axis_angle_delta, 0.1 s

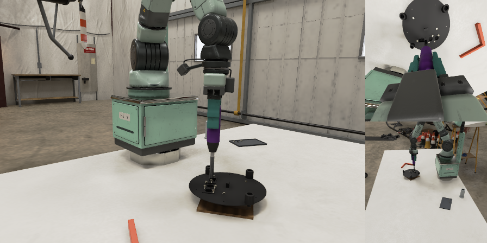R 359 -74 963, 0 0 -100, 61 -80 0, 34. Camera 806 -572 1091, -74 65 -19, 66 75 2

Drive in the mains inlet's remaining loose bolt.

position: 0.0 0.0 0.0; gripper: 0.0
